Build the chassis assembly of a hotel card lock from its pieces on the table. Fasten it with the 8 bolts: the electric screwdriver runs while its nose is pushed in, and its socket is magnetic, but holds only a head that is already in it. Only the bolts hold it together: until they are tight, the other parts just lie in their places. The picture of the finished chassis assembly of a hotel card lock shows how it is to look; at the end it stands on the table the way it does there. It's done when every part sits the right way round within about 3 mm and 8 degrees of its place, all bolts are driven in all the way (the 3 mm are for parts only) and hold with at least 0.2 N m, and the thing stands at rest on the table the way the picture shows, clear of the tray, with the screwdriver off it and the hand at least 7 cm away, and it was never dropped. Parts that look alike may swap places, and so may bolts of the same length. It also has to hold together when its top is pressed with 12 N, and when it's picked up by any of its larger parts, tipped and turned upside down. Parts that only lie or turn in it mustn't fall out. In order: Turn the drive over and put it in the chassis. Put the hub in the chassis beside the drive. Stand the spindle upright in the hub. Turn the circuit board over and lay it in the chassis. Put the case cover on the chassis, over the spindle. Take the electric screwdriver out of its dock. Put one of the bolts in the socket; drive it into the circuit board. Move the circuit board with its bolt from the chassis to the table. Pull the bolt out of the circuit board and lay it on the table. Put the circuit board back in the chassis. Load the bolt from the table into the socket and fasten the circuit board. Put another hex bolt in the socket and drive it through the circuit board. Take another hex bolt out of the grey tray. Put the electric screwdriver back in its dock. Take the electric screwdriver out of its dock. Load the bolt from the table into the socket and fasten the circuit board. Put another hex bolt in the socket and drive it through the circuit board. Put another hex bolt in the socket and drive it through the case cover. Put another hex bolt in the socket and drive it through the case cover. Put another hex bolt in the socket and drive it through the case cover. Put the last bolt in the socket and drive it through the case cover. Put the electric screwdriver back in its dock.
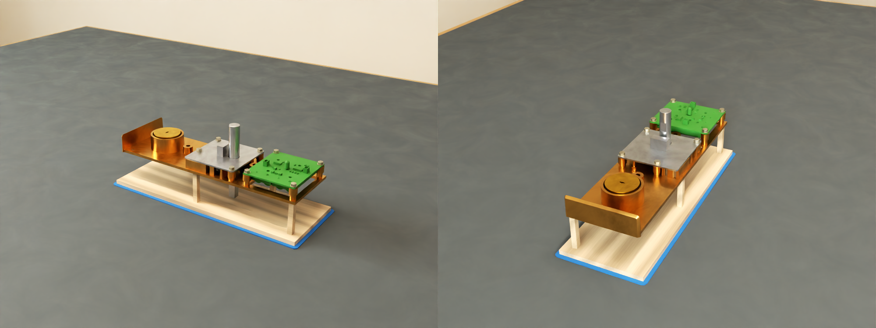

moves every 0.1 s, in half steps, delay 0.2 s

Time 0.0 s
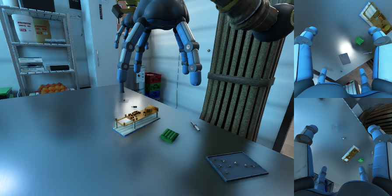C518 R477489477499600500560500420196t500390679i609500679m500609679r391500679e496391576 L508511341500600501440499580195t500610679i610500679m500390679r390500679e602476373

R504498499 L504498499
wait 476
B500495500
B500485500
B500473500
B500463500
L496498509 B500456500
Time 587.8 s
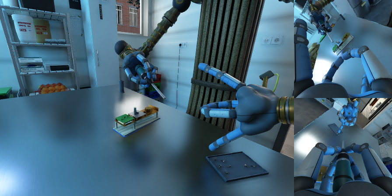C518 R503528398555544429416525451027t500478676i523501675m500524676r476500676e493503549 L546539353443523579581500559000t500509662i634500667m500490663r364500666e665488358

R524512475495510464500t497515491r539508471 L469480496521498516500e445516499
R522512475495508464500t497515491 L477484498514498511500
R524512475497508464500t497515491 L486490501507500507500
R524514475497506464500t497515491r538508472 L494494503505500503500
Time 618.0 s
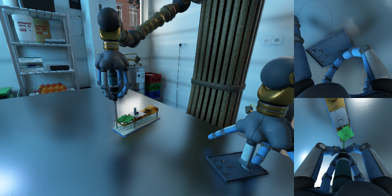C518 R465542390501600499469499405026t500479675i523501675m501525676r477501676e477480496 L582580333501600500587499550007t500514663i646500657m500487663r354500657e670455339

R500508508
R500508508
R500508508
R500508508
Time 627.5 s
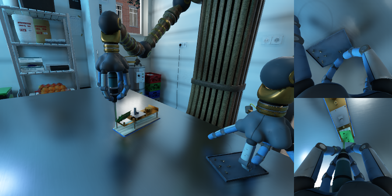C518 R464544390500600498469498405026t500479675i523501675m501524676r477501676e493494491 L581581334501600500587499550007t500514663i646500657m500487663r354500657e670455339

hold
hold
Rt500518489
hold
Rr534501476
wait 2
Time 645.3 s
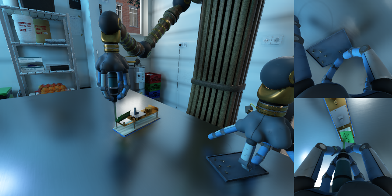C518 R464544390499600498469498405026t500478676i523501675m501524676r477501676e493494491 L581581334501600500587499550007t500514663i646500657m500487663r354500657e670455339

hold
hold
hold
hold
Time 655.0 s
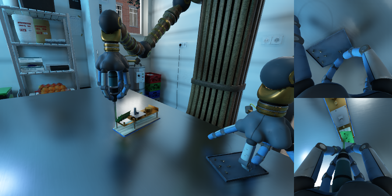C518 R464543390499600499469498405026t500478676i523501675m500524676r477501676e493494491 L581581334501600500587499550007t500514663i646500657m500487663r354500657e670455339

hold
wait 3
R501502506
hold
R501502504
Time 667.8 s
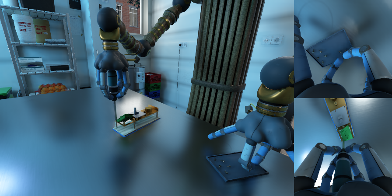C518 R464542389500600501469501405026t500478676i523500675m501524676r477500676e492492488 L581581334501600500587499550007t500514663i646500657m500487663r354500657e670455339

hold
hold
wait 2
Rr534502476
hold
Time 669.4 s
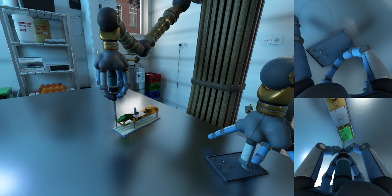C518 R464542389500600501469501405026t500478676i523500675m501524676r477500676e492492488 L581581334501600500587499550007t500514663i646500657m500487663r354500657e670455339

hold
hold
hold
hold
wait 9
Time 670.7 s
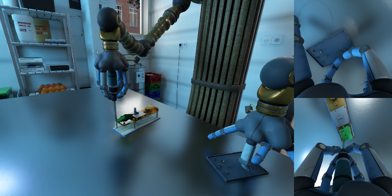C518 R464542389500600501469501405026t500478676i523500675m501524676r477500676e492492488 L581581334501600500587499550007t500514663i646500657m500487663r354500657e670455339

hold
hold
hold
Rm499462472
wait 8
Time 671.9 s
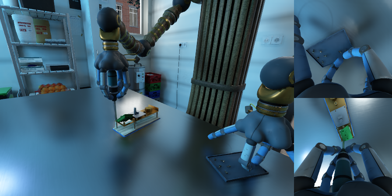C518 R464542389500600501469501405026t500478676i523500675m501524676r477500676e492492488 L581581334501600500587499550007t500514663i646500657m500487663r354500657e670455339

hold
hold
hold
hold
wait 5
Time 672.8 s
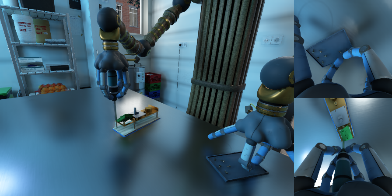C518 R464542389500600501469501405026t500478676i523500675m501524676r477500676e492492488 L581581334501600500587499550007t500514663i646500657m500487663r354500657e670455339

hold
hold
hold
hold
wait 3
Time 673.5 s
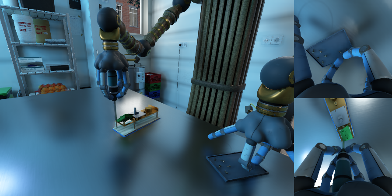C518 R464542389500600501469501405026t500478676i523500675m501524676r477500676e492492488 L581581334501600500587499550007t500514663i646500657m500487663r354500657e670455339

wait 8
Rt500519488i468502477
hold
hold
hold
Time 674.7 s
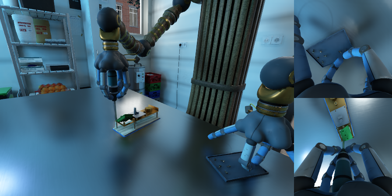C518 R464542389500600501469501405026t500478676i523500675m500524676r477500676e492492488 L581581334501600500587499550007t500514663i646500657m500487663r354500657e670455339

hold
hold
hold
hold
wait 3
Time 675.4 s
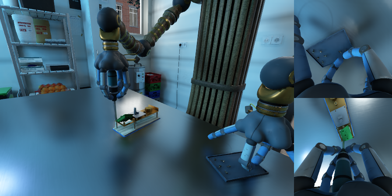C518 R464542389500600501469501405026t500478676i523501675m500524676r477500676e492492488 L581581334501600500587499550007t500514663i646500657m500487663r354500657e670455339

hold
hold
hold
hold
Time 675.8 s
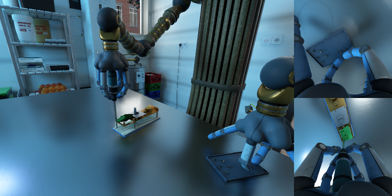C518 R464542389500600501469501405026t500478676i523501675m500524676r477500676e492492488 L581581334501600500587499550007t500514663i646500657m500487663r354500657e670455339

hold
hold
hold
hold
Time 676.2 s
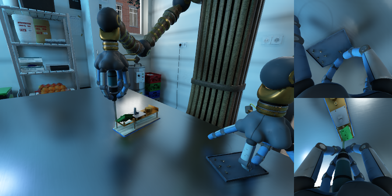C518 R464542389500600501469501405026t500478676i523501675m500524676r477500676e492492488 L581581334501600500587499550007t500514663i646500657m500487663r354500657e670455339

hold
hold
hold
hold
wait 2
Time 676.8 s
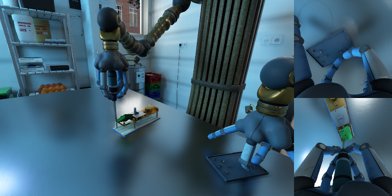C518 R464542389500600501469501405026t500478676i523501675m500524676r477500676e492492488 L581581334501600500587499550007t500514663i646500657m500487663r354500657e670455339

hold
hold
hold
hold
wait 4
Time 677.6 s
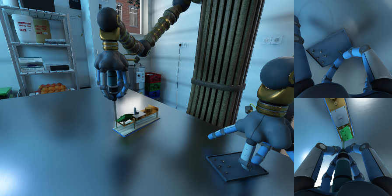C518 R464542389500600501469501405026t500478676i523501675m500524676r477500676e492492488 L581581334501600500587499550007t500514663i646500657m500487663r354500657e670455339

hold
hold
hold
hold
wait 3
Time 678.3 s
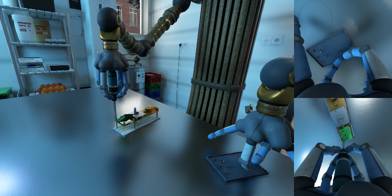C518 R464542389500600501469501405026t500478676i523501675m500524676r477500676e492492488 L581581334501600500587499550007t500514663i646500657m500487663r354500657e670455339

hold
hold
hold
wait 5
Rr534503476
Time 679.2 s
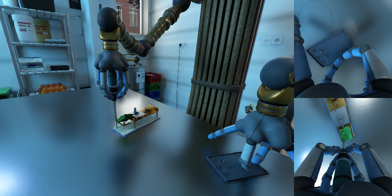C518 R464542389500600501469501405026t500478676i523501675m500524676r477500676e492492488 L581581334501600500587499550007t500514663i646500657m500487663r354500657e670455339

hold
Ri468501478
hold
hold
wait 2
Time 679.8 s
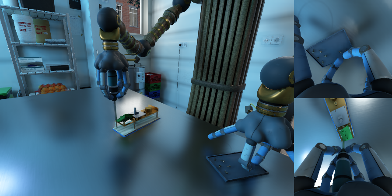C518 R464542389500600501469501405026t500478676i523500675m500524676r477500676e492492488 L581581334501600500587499550007t500514663i646500657m500487663r354500657e670455339

hold
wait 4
L500496502
L498490502
L498480502
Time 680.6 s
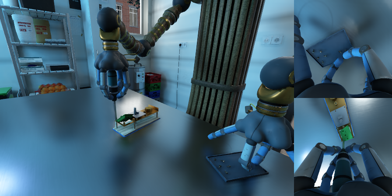C518 R464542389500600501469501405026t500478676i523500675m500524676r477500676e492492488 L581581334501600500587499550007t500514663i646500657m500487663r354500657e670455339

L501464504e498476490
L501454504
L500448502
L500452502
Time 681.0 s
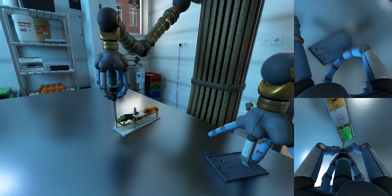C518 R464542389500600501469501405026t500478676i523500675m500524676r477500676e492492488 L581575334501600500587499550007t500514663i646500657m500487663r354500657e671450337

L500462502
L500476502
L500488502
hold
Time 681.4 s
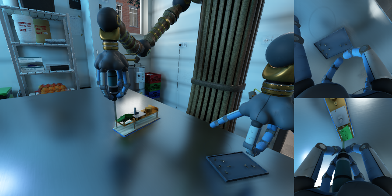C518 R464542389500600501469501405026t500478676i523500675m500524676r477500676e492492488 L581566334501600500587499550007t500514663i646500657m500487663r354500657e673446337

hold
hold
hold
hold
hold
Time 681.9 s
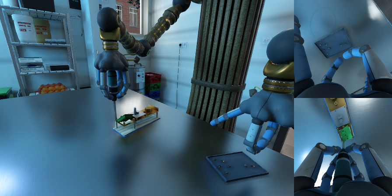C518 R464542389500600501469501405026t500478676i523500675m500524676r477500676e492492488 L581565333501600500587499550007t500514663i646500657m500487663r354500657e673445336

hold
hold
Lt500501501m500498501
Lt500516511m500483511
Lt500546520m500451521
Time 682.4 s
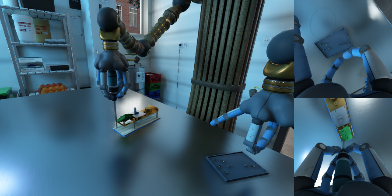C518 R464542389500600501469501405026t500478676i523500675m500524676r477500676e492492488 L581566333501600500587499550008t500514663i646500657m500487663r354500657e673445336

Lt500576516m500422516
Lt500567506m501424504
Lt500549495m501449495
hold
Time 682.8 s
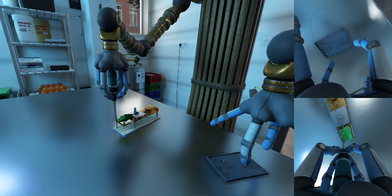C518 R464542389500600501469501405026t500478676i523500675m500524676r477500676e492492488 L581566333501600500587499550153t500587684i646500657m500414684r354500657e673445336

Lm500492497
Rm499463472
Ri468502477
hold
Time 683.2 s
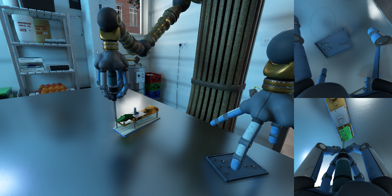C518 R464542389500600501469501405026t500478676i523500675m500524676r477500676e492492488 L581566333501600500587499550195t500609679i646500657m500391679r354500657e673445336

hold
hold
hold
hold
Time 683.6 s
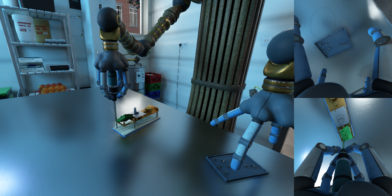C518 R464542389500600501469501405026t500478676i523501675m500524676r477500676e492492488 L581566333501600500587499550195t500610679i646500657m500390679r354500657e673445336

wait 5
Ri468502478 L499496504500502500500t500496500m500503500
L493490507500504502500t500491500m500509500
L485484509503508504500t500488500m500512500
L474472513505514505500t500490500m500512500
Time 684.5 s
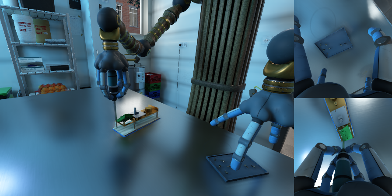C518 R464542389500600501469501405026t500478676i523501675m500524676r477500676e492492488 L581565334501600500587499549195t500607679i646500657m500393679r354500657e673445336

L461462520506522509500t500493500m500512500
L450458524509528513500t500495500m500512500e479480486
L442458528509530515500t500495500m500512500
L440466528509530515500t500493500m500512500
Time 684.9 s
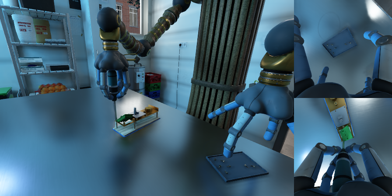C518 R464542389500600501469501405026t500478676i523501675m500524676r477500676e492492488 L574559337496600505593502537166t500594679i646500657m500409679r354500657e671441334

L438476526509530517500t500492500m500512500
L440486528507530517500t500492500m500512500
L440492528505530517500t500492500m500512500
L441494530506530519500t500492500m500512500e466518494
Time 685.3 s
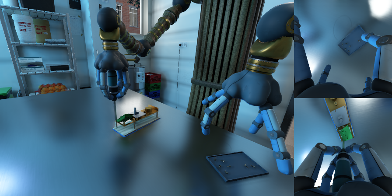C518 R464542389500600501469501405026t500478676i523501675m500524676r477500676e492492488 L560553343487598513598511514142t500585679i646500657m500424679r354500657e665442332

L440496528506530519500t500491500m500512500
L440494528504530520500t500491500m500512500
L441494530504530522500t500491500m500512500
L443492530504528522500t500489500m500512500
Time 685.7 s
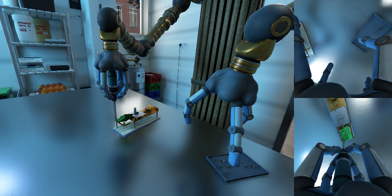C518 R464542389500600501469501405026t500478676i523501675m500524676r477500676e492492488 L547552349478595522597524492117t500575679i646500657m500438679r354500657e659446332

L441488530502528522500t500488500m500512500
L440484528500528522500t500488500m500512500e468522502
L440484528500526522500t500488500m500512500
L440482528501526524500t500488500m500513500
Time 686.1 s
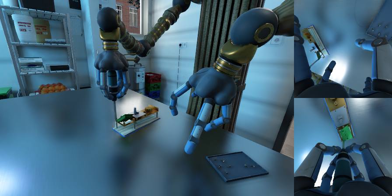C518 R464542389500600501469501405026t500478676i523501675m500524676r477500676e492492488 L533550355469590530587540471089t500561679i646500657m500452679r354500657e653451332

L443482530501526524500t500488500m500513500
L440480528499526525500t500488500m500513500e469528506
L441478530497526525500t500488500m500513500
L439478530497524527500t500488500m500507499
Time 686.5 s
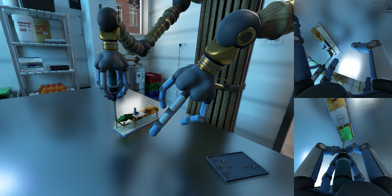C518 R464542389500600501469501405026t500478676i523501675m500524676r477500676e492492488 L520546361461584538571554455058t500545679i646500657m500468679r354500657e647457333

Rm499463473 L440482528497522527500t500488500m500507499
L443486530499520525500t500487500e462534514
L447494529498518521500m500501500
L451508532497514517500t500493496i497500502m500513494r503500502
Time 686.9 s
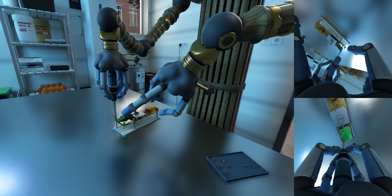C518 R464542389500600501469501405026t500478676i523501675m500524676r477500676e492492488 L506542367453576545550565442032t500530679i646500657m500478679r354500657e640464336

L457522533498508511500t500486491i493500506m500524486r507500506
L462532534499502506500t500482488i492500506m500529481r508500506
L466538535t500487492i492500506m500519487r508500506e458526514
L470540534t500494497i492500506m500509494r508500506
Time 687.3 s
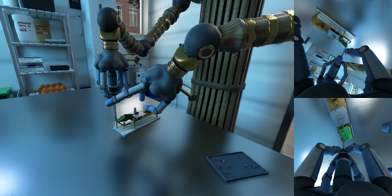C518 R464542389500600501469501405026t500478676i523501675m500524676r477500676e492492488 L495545374450572549537569437000t500514673i642500661m500495670r358500661e631471340

L471538530i492500505m500508495r508500505
L477534527i492500505m500507496r508500505
L480528524t500506505i513500490m500481511r488500491
L483522520r484500489
